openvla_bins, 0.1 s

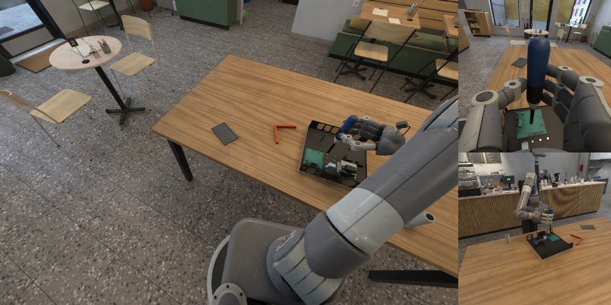R 469 -81 706, -81 -32 48, 55 -70 45, 26, tips 0 -24 176, 30 25 177, 0 25 177, -30 24 178. Base. Head 12 56. Camera 787, 0 -56 -83

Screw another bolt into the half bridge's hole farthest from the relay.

114 120 136 127 127 123 17 128 128 128 128 128 128 128 128 128 128 128 128 128 128 128 128 128
